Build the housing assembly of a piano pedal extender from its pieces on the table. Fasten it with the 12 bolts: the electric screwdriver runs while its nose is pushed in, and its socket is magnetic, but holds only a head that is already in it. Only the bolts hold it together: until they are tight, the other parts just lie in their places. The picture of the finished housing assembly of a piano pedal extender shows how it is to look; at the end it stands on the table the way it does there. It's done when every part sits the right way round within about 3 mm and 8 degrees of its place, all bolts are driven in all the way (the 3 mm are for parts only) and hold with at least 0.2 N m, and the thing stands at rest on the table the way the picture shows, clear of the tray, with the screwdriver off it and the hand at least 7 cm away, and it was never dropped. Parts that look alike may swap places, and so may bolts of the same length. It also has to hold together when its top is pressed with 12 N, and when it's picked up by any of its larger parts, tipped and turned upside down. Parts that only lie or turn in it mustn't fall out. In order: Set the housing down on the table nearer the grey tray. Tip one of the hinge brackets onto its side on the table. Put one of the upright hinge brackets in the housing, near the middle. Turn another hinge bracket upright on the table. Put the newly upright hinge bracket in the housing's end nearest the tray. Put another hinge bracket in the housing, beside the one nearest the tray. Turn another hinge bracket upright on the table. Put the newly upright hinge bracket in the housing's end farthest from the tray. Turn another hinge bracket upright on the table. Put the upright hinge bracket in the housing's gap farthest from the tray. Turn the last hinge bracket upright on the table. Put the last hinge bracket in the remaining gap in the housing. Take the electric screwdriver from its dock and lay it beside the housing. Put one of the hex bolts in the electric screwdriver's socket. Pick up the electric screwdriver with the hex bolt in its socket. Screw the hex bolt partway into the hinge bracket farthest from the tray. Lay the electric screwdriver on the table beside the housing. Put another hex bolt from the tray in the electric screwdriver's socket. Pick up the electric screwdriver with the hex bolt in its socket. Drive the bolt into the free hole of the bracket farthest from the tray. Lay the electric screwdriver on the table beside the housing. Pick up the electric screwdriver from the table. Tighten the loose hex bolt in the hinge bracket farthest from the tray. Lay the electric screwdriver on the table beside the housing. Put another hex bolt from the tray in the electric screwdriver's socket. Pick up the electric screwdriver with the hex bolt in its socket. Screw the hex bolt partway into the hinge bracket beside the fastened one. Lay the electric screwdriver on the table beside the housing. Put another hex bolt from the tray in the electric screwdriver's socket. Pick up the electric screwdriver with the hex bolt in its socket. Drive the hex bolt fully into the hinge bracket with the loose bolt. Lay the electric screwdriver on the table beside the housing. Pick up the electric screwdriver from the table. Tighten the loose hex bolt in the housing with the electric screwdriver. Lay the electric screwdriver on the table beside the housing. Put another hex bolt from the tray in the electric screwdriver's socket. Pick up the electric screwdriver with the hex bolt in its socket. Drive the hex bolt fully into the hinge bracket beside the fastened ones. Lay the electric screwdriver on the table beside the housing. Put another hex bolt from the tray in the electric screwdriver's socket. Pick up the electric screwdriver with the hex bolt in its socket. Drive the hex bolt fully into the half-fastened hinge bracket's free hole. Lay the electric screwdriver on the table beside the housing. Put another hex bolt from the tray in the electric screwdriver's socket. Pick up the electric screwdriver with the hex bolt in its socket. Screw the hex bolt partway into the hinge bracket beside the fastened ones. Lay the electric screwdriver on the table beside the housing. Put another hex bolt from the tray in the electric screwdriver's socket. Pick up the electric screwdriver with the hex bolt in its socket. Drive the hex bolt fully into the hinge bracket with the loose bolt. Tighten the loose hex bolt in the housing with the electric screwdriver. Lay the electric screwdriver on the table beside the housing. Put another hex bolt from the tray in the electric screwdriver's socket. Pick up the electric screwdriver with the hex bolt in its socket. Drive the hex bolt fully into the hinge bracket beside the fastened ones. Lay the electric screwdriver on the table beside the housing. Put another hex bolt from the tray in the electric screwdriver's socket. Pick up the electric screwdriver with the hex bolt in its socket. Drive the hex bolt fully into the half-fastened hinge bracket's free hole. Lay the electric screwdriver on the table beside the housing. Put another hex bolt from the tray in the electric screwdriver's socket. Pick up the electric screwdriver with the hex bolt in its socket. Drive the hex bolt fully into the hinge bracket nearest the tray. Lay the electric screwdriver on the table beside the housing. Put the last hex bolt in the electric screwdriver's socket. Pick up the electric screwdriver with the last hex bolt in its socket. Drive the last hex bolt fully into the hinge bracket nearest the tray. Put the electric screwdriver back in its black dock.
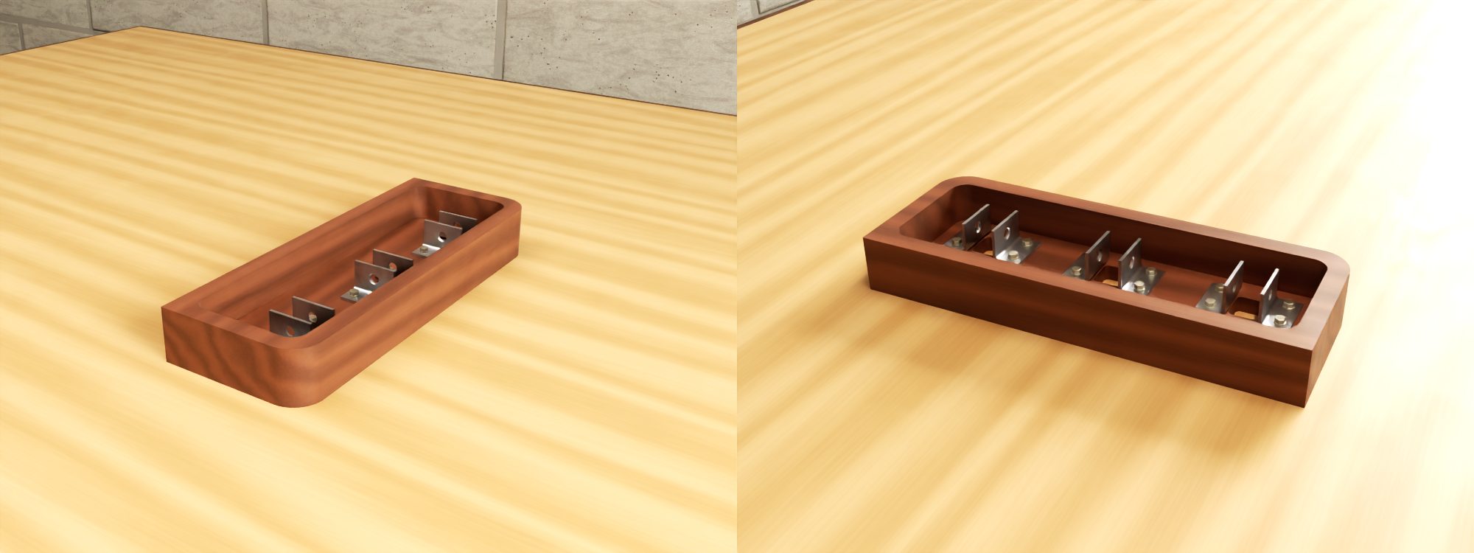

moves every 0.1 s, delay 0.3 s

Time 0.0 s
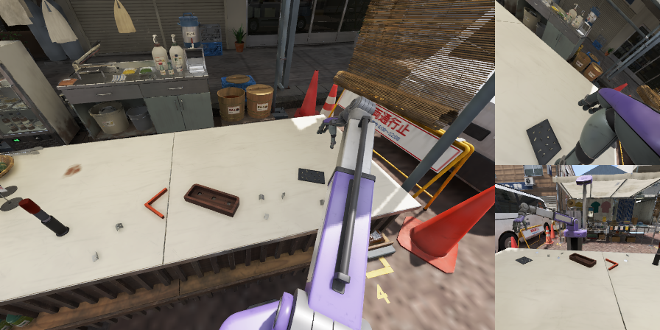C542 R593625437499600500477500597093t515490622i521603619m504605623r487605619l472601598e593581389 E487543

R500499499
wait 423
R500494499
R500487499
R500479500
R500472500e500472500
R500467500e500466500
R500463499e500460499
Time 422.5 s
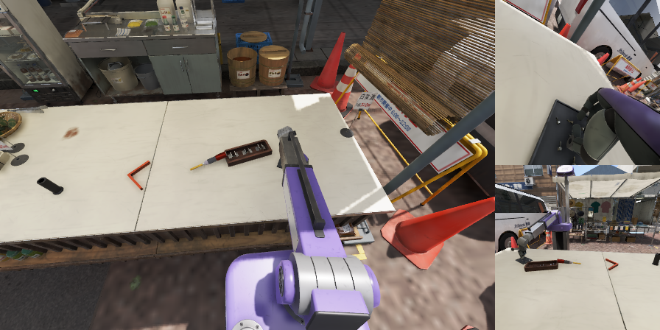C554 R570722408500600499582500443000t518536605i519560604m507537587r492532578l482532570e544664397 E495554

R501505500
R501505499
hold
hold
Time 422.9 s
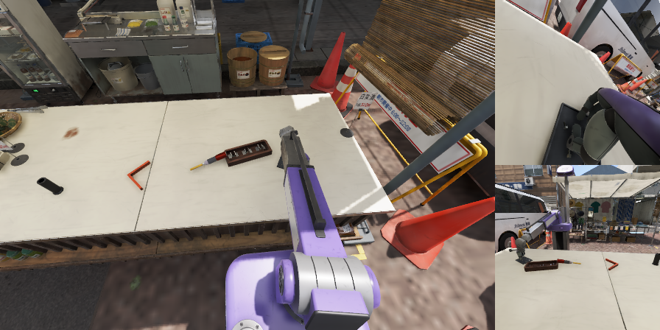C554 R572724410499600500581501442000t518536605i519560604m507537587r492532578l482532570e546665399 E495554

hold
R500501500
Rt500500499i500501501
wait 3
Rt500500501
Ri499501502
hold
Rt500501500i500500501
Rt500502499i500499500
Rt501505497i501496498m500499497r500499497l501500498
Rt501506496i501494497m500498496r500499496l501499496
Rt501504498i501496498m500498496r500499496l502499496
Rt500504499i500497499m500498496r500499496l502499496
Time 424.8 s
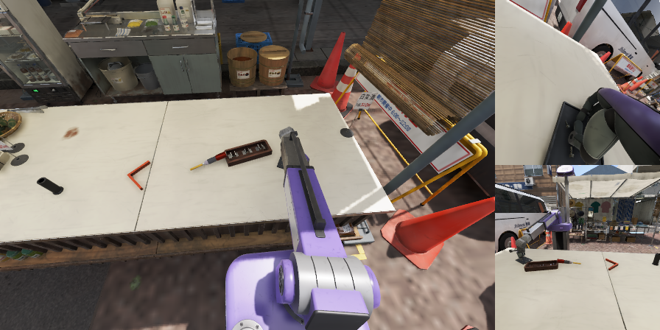C554 R572725410499600500581501442000t518542601i520554601m507534583r492530575l483531566e546666399 E495554

Rt500504498m500499496r500499496
Rt500505498i500496498m500499496r500499496
Rm500499496r500499496l500501499
Rm500500496r500500496
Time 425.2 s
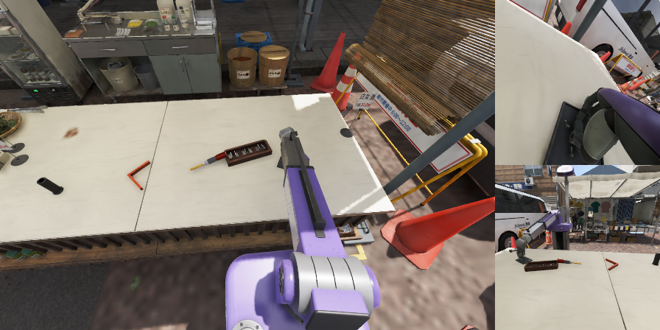C554 R572725410499600500581501442000t518542602i520554602m507533578r492529570l484530561e546667399 E495554

Rl500501499
Rm500501498r500500497
Rm500501498r500500497
R501499499t501504498i501497498
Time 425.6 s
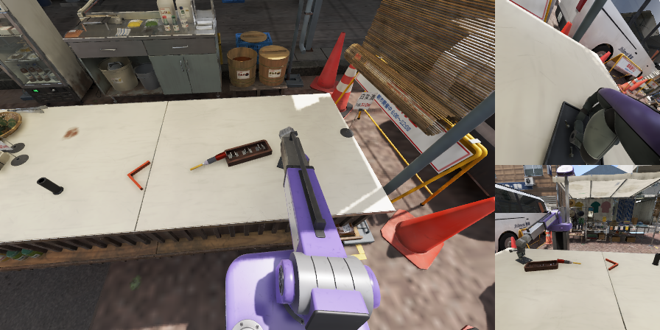C554 R572725410499600500581501442000t518543602i520554602m507532572r492528566l483530558e546666399 E495554

R501495499t501503499m500500499l501500500
R499491499i500498499
R496488497t500502499l501500501
R494489495m500500501r499501499
R492491493m500500502l500500502
R493494494m500500503r499501500l500500503
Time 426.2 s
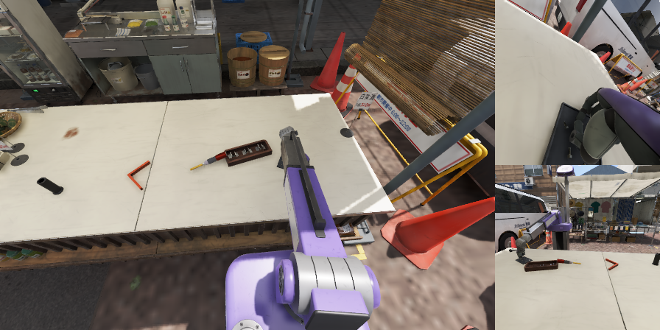C554 R572724410499600500581501442000t518543603i520554602m507533570r492528564l483531557e546665399 E495554

hold
Rm500500502r500501500
R500499500l501500502
Rm500500501
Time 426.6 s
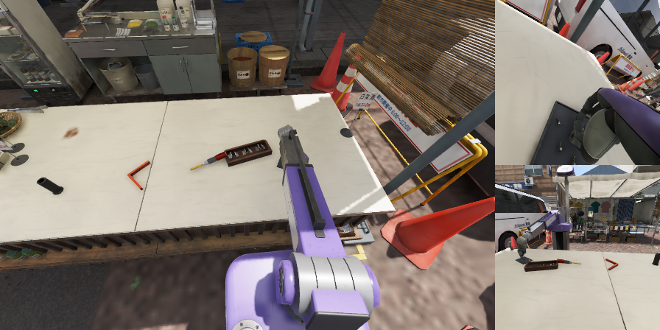C554 R569720408499600500581501442000t518543603i520554602m507532571r492529565l483531557e544662397 E495554

Rt500501499r499500500
Rm500501501l501500502
hold
R494495499500498500500r500500499
R486488499500495500500t500502499m500500501r500500499
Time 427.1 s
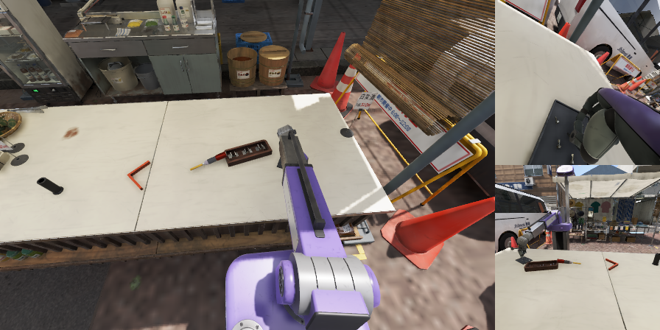C554 R569720408499600500581501442000t518543603i520554602m507532573r492530566l483531559e544662397 E495554

R472485498499491500500
R461486497499487500500
R450488495499484500500
R445489494499481500500
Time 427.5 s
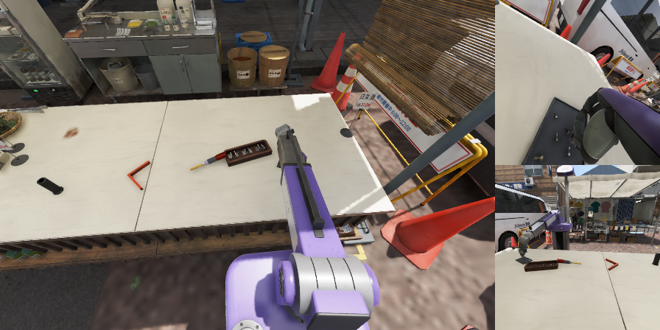C554 R565718408499600500584501445000t518543603i520554602m507533574r492529567l483530560e541661396 E495554

R442491494499478500500
R441494496499476500500
R442496498499474500500
R444497499500473500500
